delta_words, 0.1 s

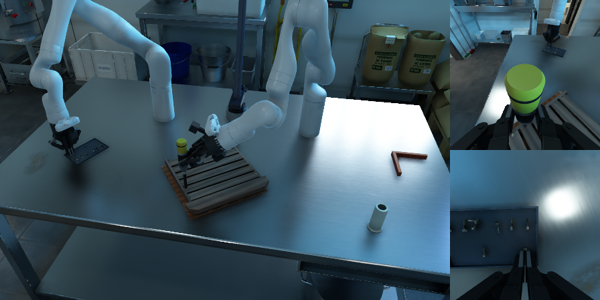R -625 886 1150, 0 100 0, -66 0 -75, 2. L -126 737 908, -80 59 9, 12 0 99, 31. Camera 914, 0 61 79, 100 0 0

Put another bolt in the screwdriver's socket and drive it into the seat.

R right 0 tipaway 0 close 2 L up 1 away 1 tipaway 0 close 31
